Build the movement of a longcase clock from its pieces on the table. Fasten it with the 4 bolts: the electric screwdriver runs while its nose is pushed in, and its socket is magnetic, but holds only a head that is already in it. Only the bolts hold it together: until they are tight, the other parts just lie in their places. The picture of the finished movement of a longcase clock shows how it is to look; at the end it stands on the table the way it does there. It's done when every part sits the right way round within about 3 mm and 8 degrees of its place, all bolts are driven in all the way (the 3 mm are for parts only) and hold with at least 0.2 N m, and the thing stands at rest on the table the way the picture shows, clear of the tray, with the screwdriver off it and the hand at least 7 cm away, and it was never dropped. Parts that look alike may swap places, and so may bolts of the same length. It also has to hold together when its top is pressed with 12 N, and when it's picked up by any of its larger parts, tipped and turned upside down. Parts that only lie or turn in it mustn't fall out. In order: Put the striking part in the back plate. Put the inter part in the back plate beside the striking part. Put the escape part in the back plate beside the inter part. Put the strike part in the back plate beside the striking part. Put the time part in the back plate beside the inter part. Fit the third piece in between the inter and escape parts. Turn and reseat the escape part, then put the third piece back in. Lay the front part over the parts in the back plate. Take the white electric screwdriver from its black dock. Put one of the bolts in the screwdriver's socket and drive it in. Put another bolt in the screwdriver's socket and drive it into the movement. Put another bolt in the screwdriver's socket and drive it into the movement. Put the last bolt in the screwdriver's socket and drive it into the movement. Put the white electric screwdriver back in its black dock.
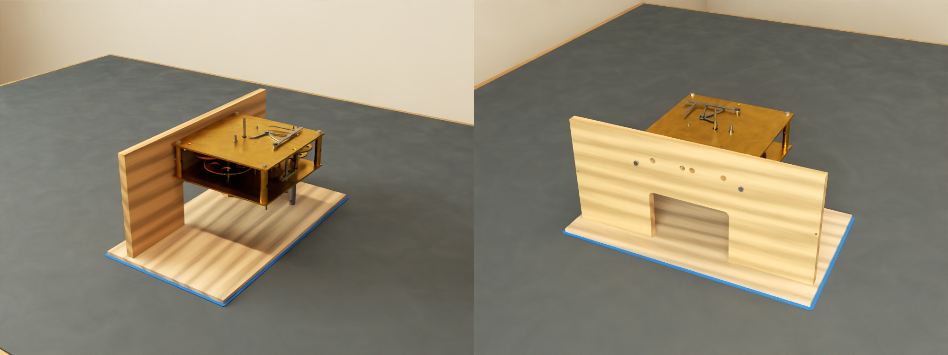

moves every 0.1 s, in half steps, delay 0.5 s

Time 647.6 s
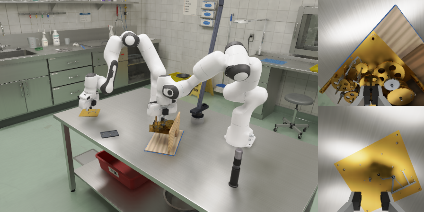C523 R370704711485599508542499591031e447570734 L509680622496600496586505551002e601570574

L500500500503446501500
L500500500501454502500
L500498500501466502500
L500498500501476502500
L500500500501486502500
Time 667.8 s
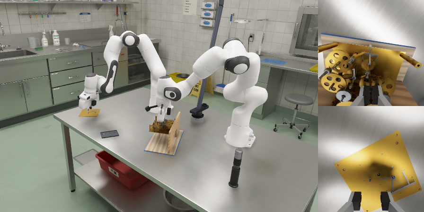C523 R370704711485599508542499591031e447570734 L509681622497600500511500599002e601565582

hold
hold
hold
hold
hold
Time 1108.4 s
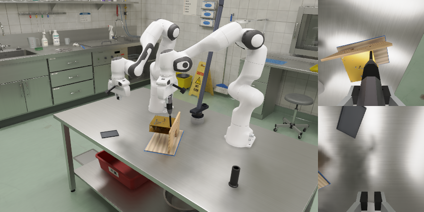C523 R435666673501600500427500568010e514550731 L519638600507600500453503412033e628548621

hold
hold
hold
hold
hold
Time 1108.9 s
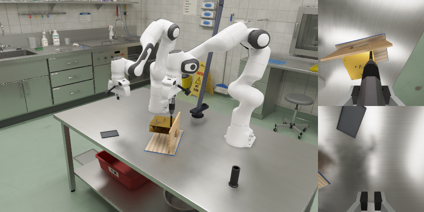C523 R435666673501600500427500568010e514550731 L523638599498600502453501411033e635548623

hold
hold
hold
hold
hold
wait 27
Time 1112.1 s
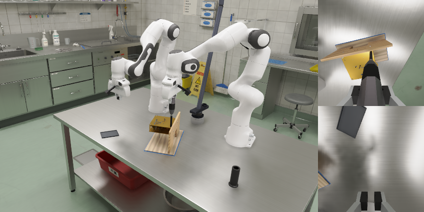C523 R435666673501600500427500568010e514550731 L523638599498600502453501411033e635548623

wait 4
L500502500
L500506500
L500508500
L502508499
L502508499
L502508499
L500508500
L500510500
hold
hold
L502508499
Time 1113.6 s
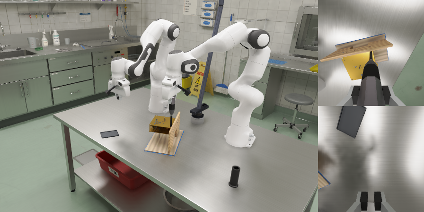C523 R435666673501600500427500568010e514550731 L523639599498600502453501411033e635548623

L502510499
hold
hold
hold
L502510499
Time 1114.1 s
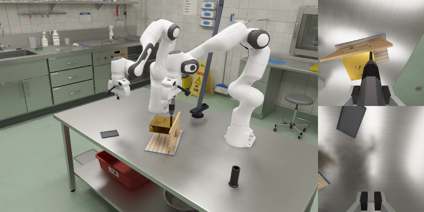C523 R435666673501600500427500568010e514550731 L523639599498600502453501411033e634548623

hold
hold
L501510502
hold
L502510499
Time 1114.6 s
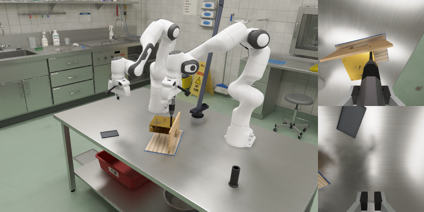C523 R435666673501600500427500568010e514550731 L523639599498600502454501411033e634548623

L502510499
L502510499
hold
hold
L502510499
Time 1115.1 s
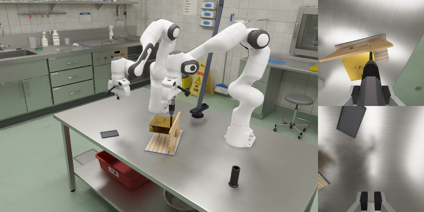C523 R435666673501600500427500568010e514550731 L523640599498600502454501411033e634548623

hold
hold
hold
hold
hold
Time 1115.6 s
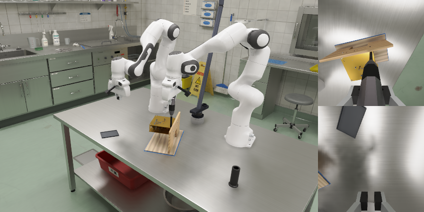C523 R435666673501600500427500568010e514550731 L523640599498600502453501411033e634548623

hold
hold
L500510500
hold
hold
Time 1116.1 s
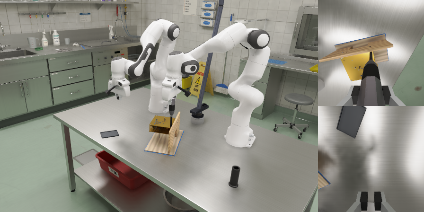C523 R435666673501600500427500568010e514550731 L523640599498600502455501411033e634548623

hold
hold
hold
hold
hold
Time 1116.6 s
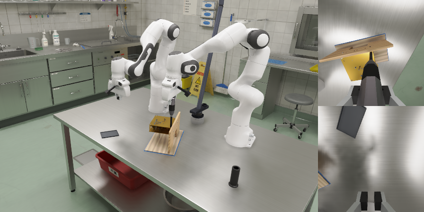C523 R435666673501600500427500568010e514550731 L523640599498600502454501411033e634548623

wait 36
L502506499
L503498498
L503484498
L502472499
L505454497
L510440490
L525448467500498500500
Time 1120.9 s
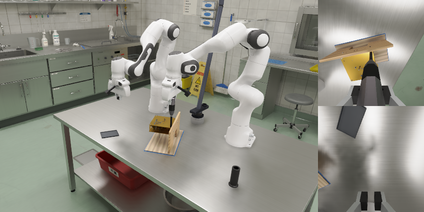C523 R435666673501600500427500568010e514550731 L523640599498600502453501411033e634548623

L546466444500494500500
L562482426502492499500
L567492423500494500500
L569496422499494498500
L569500422499494498500
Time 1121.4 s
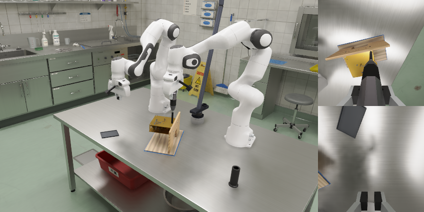C523 R435666673501600500427500568010e514550731 L525630597499600502454501411033e638549625

L568502420499492498500
L568504420500492500500
L569504419500492500500
L571502418499494498500
L569504419499494498500
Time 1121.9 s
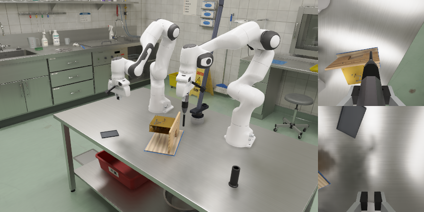C523 R435666673501600500427500568010e514550731 L541627578499600502459501409033e648550627

L570506421499492498500
L570510421499492498500
L570510421497492499500
L568512420498494501500
L567512419500494500500
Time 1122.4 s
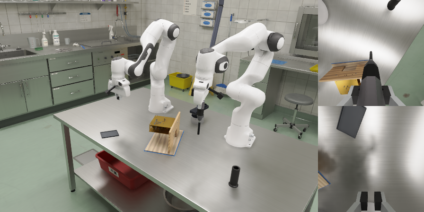C523 R435666673501600500427500568010e514550731 L560628557499600502464502407033e653551629

L567518419499492498500
L566524421499492498500
L565530424497492499500
L564536427497494499500
L554534437497494499500
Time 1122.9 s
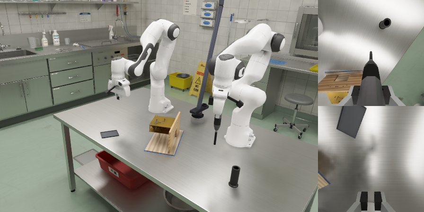C523 R435666673501600500427500568010e514550731 L578631536499600502470502405033e653551627

L540528452
L521516472500498500500
L507506489500498500500
hold
hold
